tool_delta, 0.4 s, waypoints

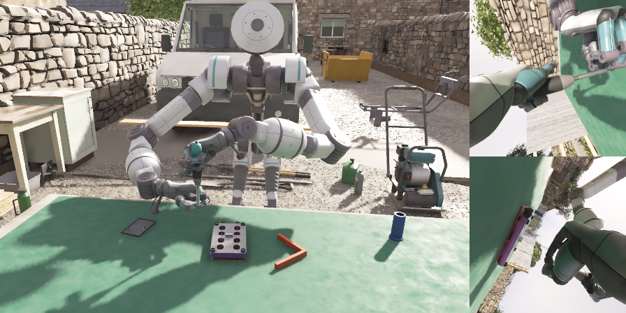R -120 562 1104, 46 1 -89, 89 -8 46, 0, tips 26 50 133, 28 64 135, 9 55 82. L -137 417 1044, -24 41 -88, 97 3 -25, 0, tips 84 -119 98, 30 -39 90, 7 -40 73. Base. Camera 689, 0 33 95, 100 0 0

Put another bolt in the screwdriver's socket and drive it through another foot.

R501501500500500500501t499503498i501497499m500500500 L497500498501499500500t499500500i501500493m500496499 B501500500
